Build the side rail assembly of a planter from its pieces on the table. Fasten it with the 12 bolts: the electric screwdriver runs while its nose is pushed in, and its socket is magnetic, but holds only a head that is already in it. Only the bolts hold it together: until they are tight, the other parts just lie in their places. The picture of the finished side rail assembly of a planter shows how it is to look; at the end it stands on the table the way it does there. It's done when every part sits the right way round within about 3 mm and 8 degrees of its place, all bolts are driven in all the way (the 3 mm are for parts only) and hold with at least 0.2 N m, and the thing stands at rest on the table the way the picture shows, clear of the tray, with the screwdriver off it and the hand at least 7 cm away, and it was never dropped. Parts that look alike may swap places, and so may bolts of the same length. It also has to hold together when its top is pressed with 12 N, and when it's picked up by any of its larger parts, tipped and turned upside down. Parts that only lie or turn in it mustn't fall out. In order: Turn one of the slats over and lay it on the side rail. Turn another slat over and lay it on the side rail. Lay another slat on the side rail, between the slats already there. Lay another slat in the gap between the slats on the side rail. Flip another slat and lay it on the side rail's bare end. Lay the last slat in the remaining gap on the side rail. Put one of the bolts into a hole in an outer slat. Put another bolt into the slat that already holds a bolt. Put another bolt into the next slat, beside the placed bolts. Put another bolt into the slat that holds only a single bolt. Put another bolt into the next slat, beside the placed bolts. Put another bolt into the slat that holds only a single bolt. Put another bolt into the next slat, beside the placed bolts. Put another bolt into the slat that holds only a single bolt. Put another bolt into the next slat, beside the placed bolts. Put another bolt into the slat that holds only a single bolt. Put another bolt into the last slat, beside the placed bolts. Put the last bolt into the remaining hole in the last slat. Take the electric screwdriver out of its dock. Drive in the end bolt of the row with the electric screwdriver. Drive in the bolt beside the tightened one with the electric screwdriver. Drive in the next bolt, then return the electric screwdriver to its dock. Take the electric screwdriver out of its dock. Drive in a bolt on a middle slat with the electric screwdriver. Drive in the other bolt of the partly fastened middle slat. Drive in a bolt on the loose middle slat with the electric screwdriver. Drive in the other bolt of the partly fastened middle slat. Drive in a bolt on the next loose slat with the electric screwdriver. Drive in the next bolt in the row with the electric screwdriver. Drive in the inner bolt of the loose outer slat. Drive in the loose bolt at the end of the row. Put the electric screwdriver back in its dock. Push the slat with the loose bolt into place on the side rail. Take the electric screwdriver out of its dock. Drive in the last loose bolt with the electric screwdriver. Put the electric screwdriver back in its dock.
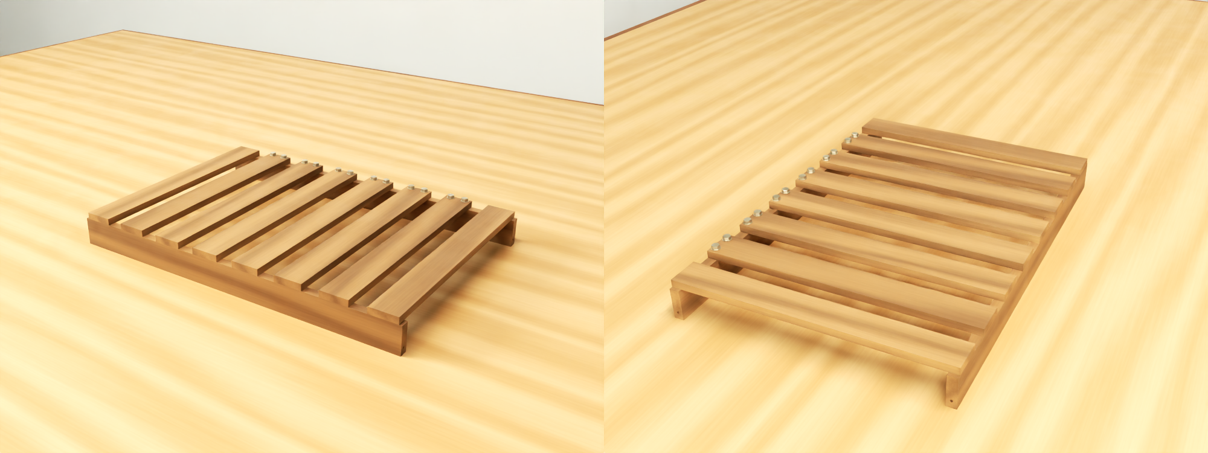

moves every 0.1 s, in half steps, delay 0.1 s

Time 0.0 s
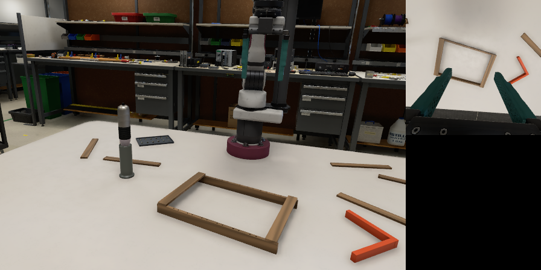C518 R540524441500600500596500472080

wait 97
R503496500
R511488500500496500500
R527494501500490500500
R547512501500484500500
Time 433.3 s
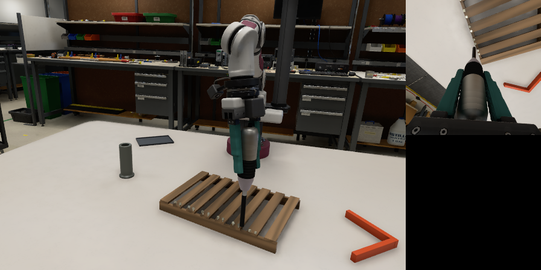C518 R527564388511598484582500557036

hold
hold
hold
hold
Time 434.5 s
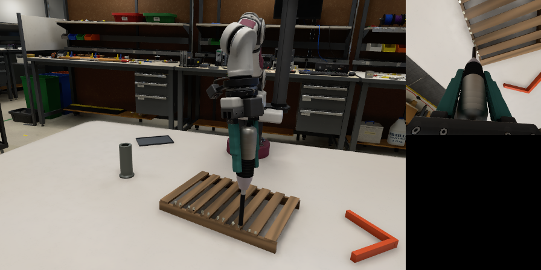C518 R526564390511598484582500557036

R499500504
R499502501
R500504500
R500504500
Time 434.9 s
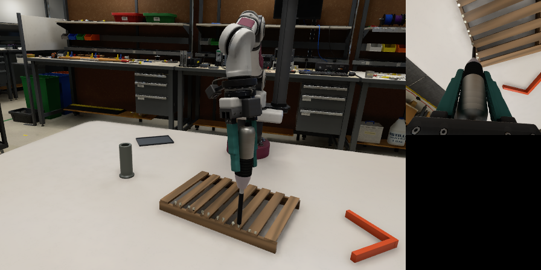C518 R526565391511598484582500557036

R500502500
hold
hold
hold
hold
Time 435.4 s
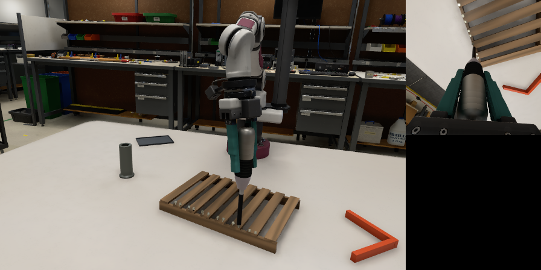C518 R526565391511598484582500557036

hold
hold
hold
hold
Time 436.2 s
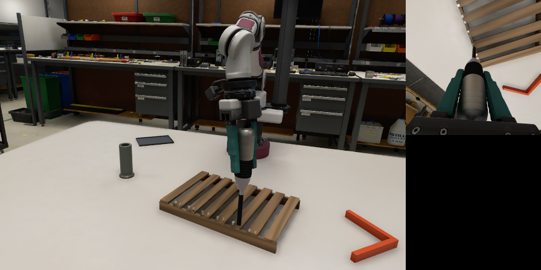C518 R526565391511598484582500557036

hold
R501500501
R501502501
hold
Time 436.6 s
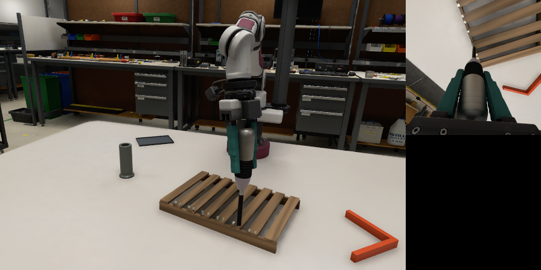C518 R526565391511598484582500557036

R500502500
hold
hold
hold
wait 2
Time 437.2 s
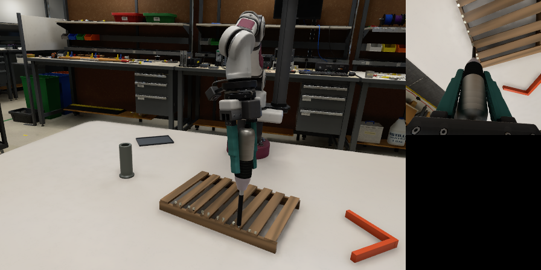C518 R526565391511598484582500557036

hold
hold
hold
hold
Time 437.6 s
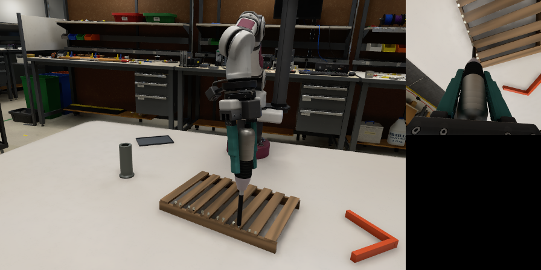C518 R526565391511598484582500557036

hold
hold
hold
hold
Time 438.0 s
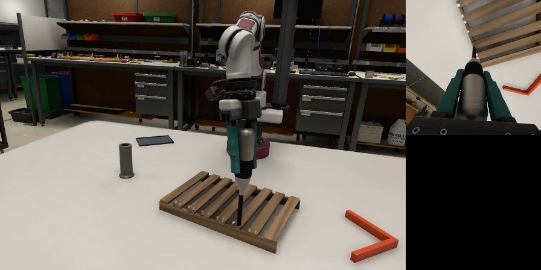C518 R526565391511598484582500557036

hold
hold
hold
R500504500
R499506501
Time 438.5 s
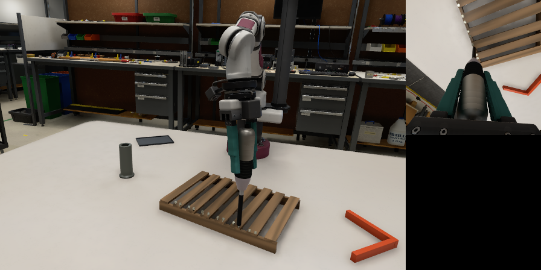C518 R526565391511598484582500557036

R499506501
R500506500
R500508500
R500508500
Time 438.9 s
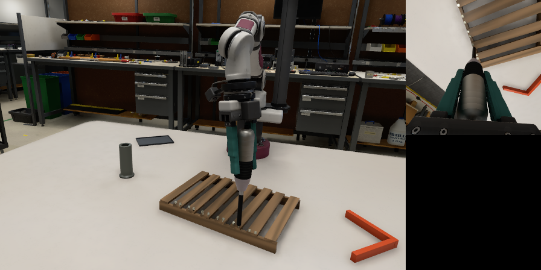C518 R526566391511598484582500557036

hold
R500506500
hold
hold
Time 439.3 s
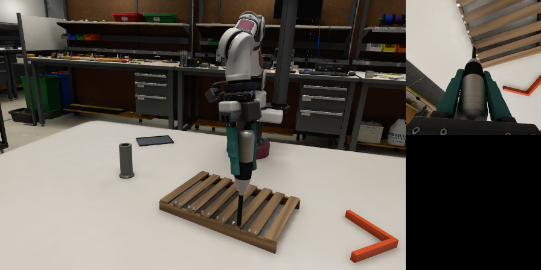C518 R526566391511598484582500557036

R501506501
hold
hold
hold
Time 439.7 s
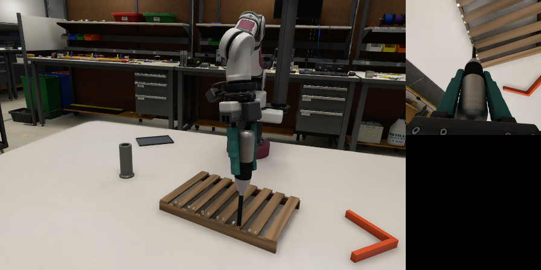C518 R526566391511598484582501557036

R500508500
hold
hold
hold
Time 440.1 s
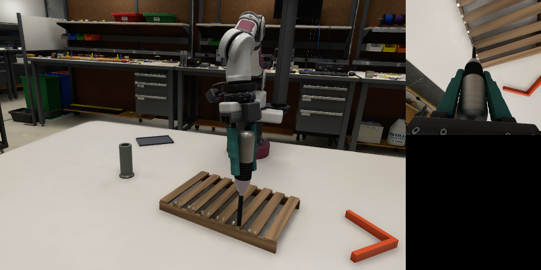C518 R526567391511598484582500557036

hold
hold
R501506501
hold
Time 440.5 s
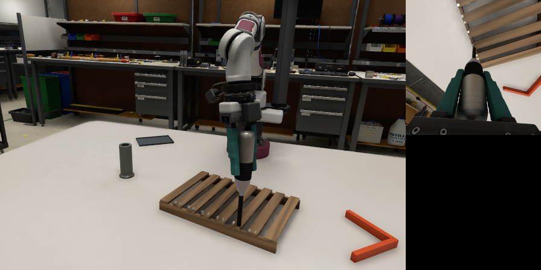C518 R526567391511598484582501557036

hold
R500506500
hold
hold
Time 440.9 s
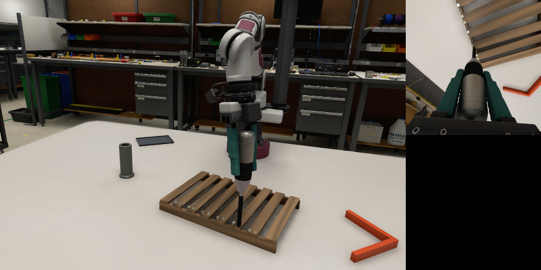C518 R526567391511598484582501558036

R500506500
hold
R501506499
hold
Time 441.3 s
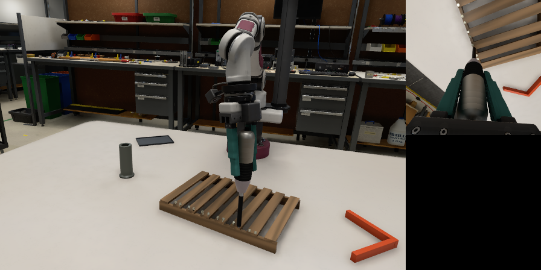C518 R526567391511598484582500557036

R500506500
hold
R500506500
hold
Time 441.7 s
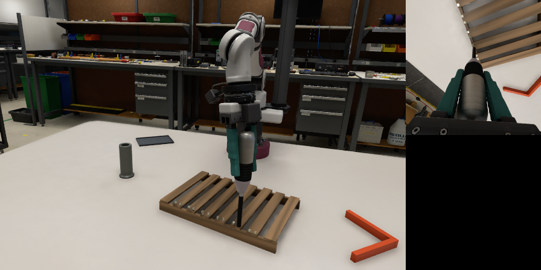C518 R526567391511598484582500557036

hold
hold
R500506500
hold
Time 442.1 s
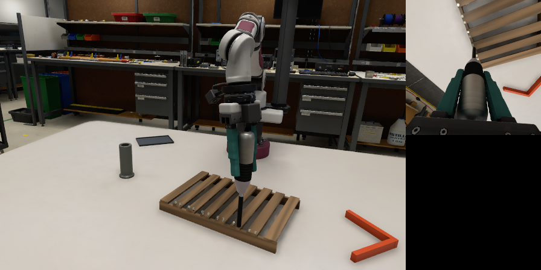C518 R526567391511598484582500557036

hold
hold
R501506501
hold
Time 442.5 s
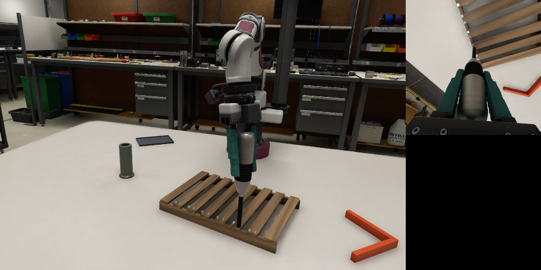C518 R526567391511598484582500557036

hold
R500506500
hold
hold
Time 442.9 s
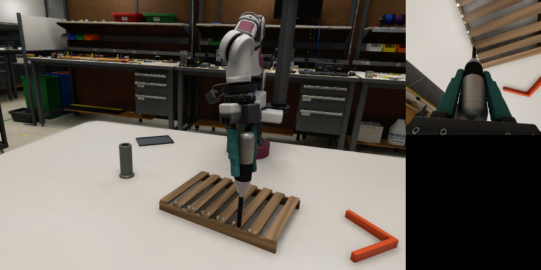C518 R526567391511598484582500558036

hold
hold
hold
hold
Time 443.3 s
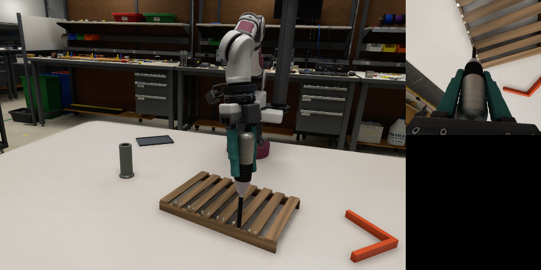C518 R526567391511598484582500558036

hold
hold
hold
hold
